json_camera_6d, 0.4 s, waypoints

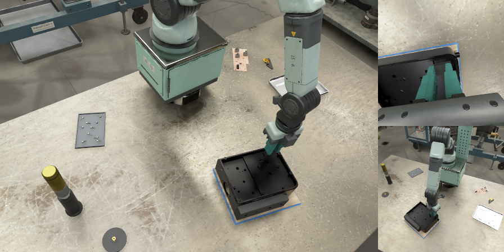R 264 70 891, -8 60 80, 95 -21 24, 18. Camera 829, 8 -60 -80
{"arm": {"position": [0.264, 0.070, 0.891], "rotation": [-0.312, -0.774, 0.551, 0.947, -0.207, 0.245], "gripper": 0.018}}

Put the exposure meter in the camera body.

{"arm": {"position": [0.264, 0.074, 0.895], "rotation": [-0.311, -0.775, 0.551, 0.948, -0.207, 0.244], "gripper": 0.000}}
